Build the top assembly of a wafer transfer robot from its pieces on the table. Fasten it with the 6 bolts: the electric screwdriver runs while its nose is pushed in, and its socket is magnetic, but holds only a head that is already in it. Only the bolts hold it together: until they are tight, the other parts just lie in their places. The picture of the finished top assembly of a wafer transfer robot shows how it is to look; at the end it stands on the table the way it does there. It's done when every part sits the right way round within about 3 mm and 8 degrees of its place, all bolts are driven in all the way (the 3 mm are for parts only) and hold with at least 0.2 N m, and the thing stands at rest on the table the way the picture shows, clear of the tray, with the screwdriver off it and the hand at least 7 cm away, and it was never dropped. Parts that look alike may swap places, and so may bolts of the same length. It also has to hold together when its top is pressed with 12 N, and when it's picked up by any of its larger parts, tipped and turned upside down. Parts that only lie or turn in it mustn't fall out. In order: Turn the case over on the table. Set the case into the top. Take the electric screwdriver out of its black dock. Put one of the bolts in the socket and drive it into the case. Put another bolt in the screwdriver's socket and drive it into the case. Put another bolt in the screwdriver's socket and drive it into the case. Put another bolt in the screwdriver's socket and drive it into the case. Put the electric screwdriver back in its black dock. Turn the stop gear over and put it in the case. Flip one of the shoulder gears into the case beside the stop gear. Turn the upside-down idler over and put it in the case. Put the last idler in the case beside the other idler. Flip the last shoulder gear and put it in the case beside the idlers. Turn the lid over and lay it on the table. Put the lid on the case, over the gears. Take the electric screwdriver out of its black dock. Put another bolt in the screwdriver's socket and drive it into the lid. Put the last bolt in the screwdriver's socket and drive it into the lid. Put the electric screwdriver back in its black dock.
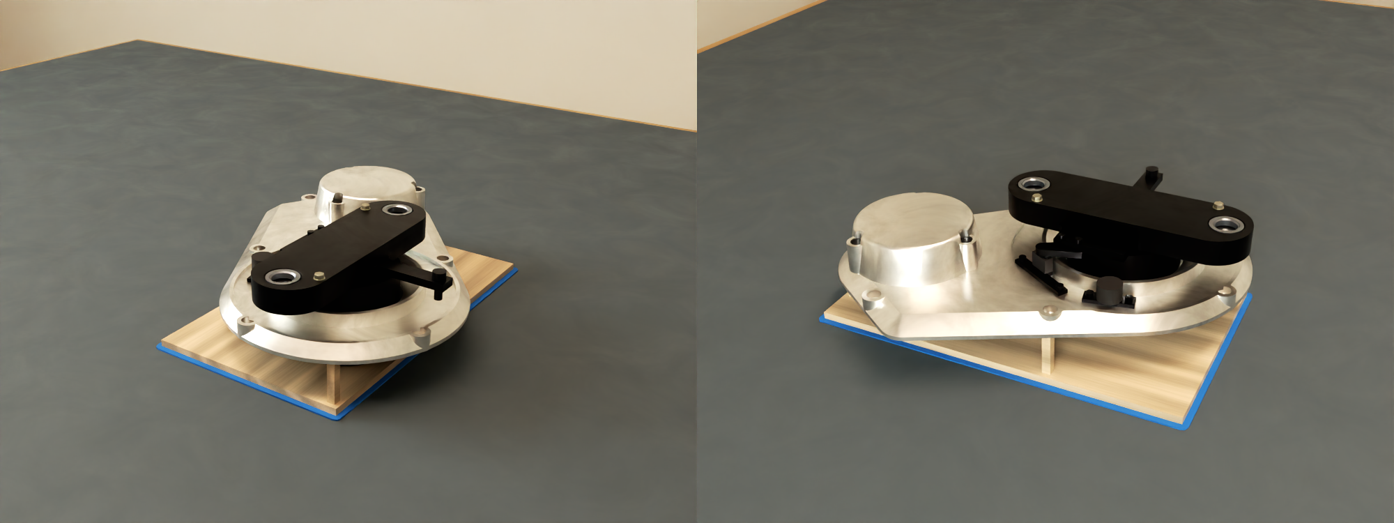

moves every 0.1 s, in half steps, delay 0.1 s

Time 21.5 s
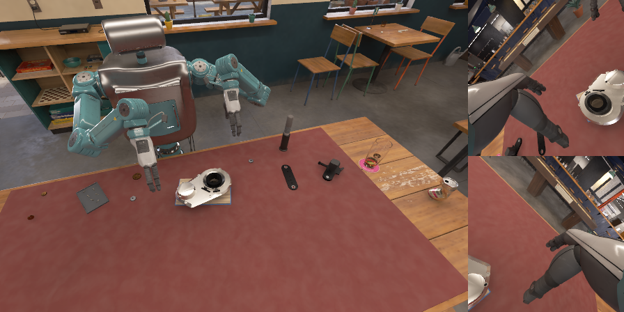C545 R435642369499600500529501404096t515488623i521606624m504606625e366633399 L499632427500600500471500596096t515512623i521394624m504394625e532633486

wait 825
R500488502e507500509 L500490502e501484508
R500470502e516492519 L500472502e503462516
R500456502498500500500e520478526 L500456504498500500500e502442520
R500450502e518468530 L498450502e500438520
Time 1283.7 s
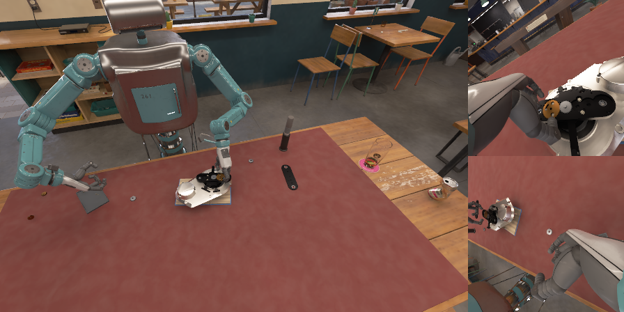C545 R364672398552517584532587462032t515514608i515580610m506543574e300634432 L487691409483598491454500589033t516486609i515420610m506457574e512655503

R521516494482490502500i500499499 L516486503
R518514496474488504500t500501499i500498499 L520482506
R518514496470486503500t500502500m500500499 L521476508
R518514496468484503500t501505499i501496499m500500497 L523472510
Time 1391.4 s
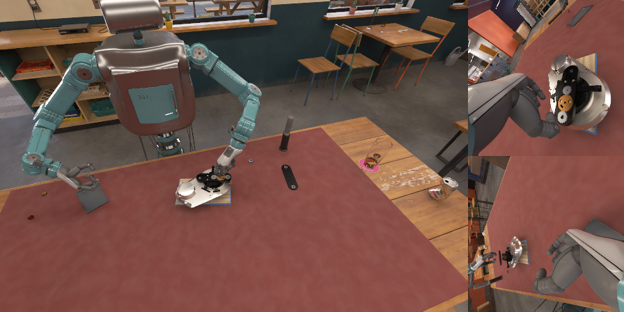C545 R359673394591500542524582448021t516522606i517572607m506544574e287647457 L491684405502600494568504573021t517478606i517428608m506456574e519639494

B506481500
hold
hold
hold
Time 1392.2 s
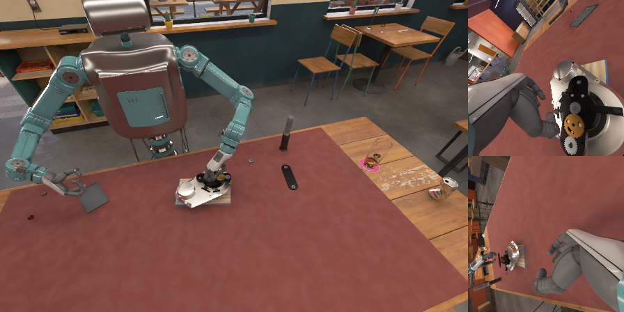C545 R351673388591499542524582448021t516522606i517572607m506544574e280647451 L482684399502600494568503573021t517478606i517428608m506456574e511639488

hold
hold
hold
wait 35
R490502501498498502500 L502498500
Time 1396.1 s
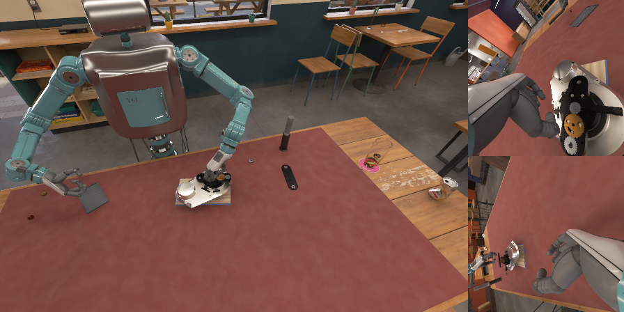C545 R351673388591499542524582448021t516522606i517572607m506544574e279647451 L482684399502600494568503573021t517478606i517428608m506456574e511639488

R476506502494496505500 L506494503
R464510503485492509500 L510490503
R460510503479488514500 L510488505
R457510504476484518500 L512486505
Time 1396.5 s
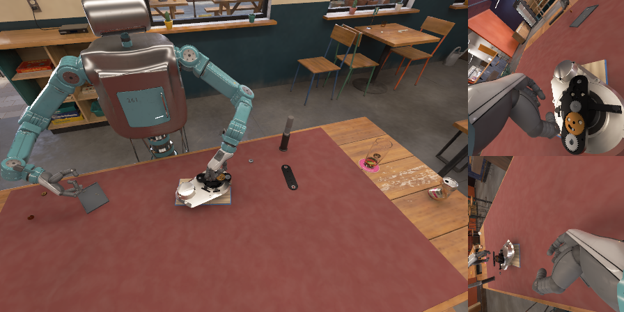C545 R345675389589507545523579443021t516522606i517572607m506544574e278645452 L484682400502600494568503573021t517478606i517428608m506456574e512638489

R457510504474482518500t500501500i500499500 L514486503
R455510504472482518500 L516484503
R453512504472484520500 L518482506
R453512504472484520500 L520478506
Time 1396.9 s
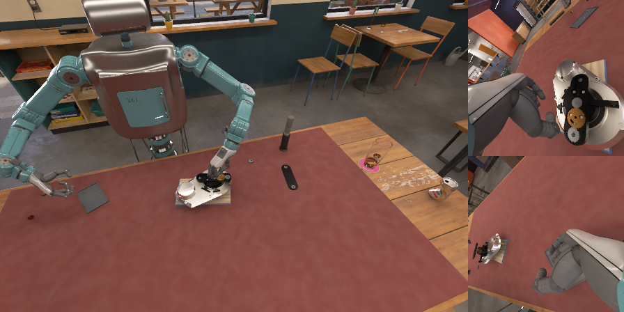C545 R336678390581528552521569431020t516523606i517571607m506544574e275641452 L487679401502600494568503573021t517478606i517428608m506456574e513636490

R453510504472482520500 L522478506500498502500
R455510506472482518500 L522482506497496506500
R455512506472484518500 L523490508495494508500
R453512508472484520500 L523494510495494508500
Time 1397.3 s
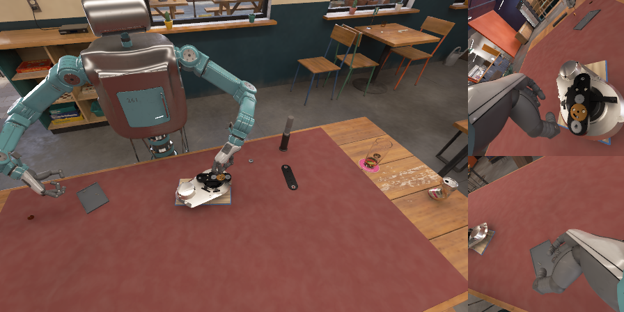C545 R325681391569549554521557421020t516523606i517571607m506544574e271637455 L491675402499600492567506574021t517478606i517428608m506456574e515634492

R453510506472482520500 L525494510495492508500
R455510504472482520500t500501500i500498500 L529492513495492508500
R455512504474484520500t501504499i501496499m500500497 L529492514495490508500
R455512506474484520500t501500500i500500501m500500499 L531496517495490508500
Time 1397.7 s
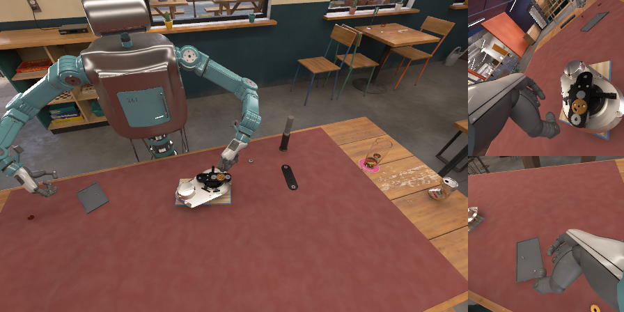C545 R315684392554568549525543413019t516523606i517570607m506544574e269634459 L497673404494599488562512577021t517478606i517428608m506456574e516633497

R455512508472482518500t501500500m500500501 L531498517495490508500
R455512510472482518500t500499501 L531498519496492506500
R457514510472484520500 L530498521496492504500
R457514510472484520500 L529500518496492504500
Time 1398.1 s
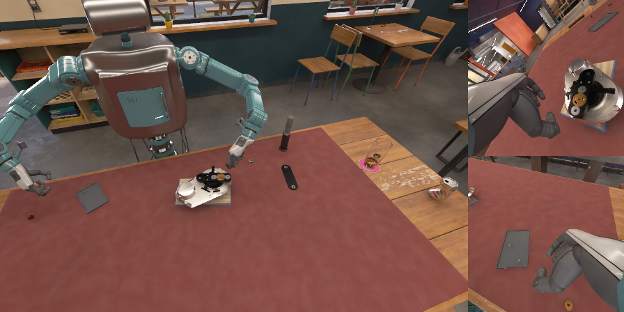C545 R305687393538584539531528409018t517524607i517570608m506544574e268634466 L503673408491598485556518581021t517478606i517428608m506456574e518631503

R455514510472482520500 L527500516498492504500
R455516510474482520500 L523500516498494504500
R457518508474484520500 L521500516498494502500
R457518508472484520500 L519502514
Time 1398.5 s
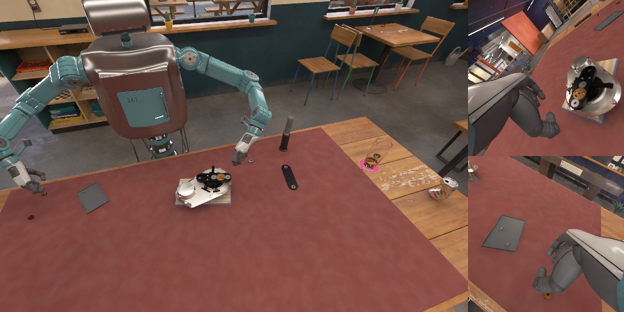C545 R295691395522594525539515409018t517524607i517570608m506544574e268635474 L508673412489598482551521583021t517478606i517428608m506456574e519628509

R457518510472484520500 L517500511498496502500
R461520511474484518500 L515500511498496502500
R467518507477486516500 L511500511
R473518506483488513500 L509500507500498500500
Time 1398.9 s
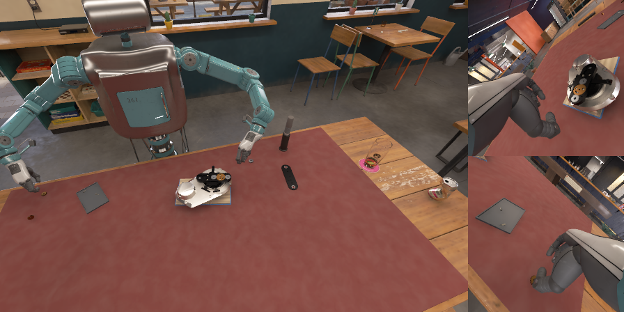C545 R286695396507600507549503413018t517524607i517570608m506544574e271638482 L512673414488597480548523584021t517478606i517428608m506456574e519627512

R478518504487492509500 L508498505500496500500
R486514503494496505500
L502500502
hold
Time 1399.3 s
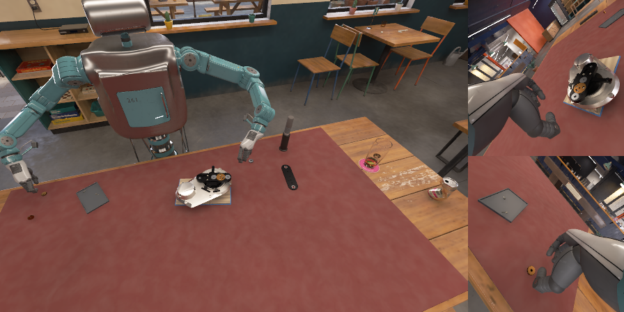C545 R282698397501600499553499415018t517524607i517570608m506544574e272640486 L513672415489597480547523585021t517478606i517428608m506456574e520625514

R500500500500500500500
R500500500
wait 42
R500506500
R500522500
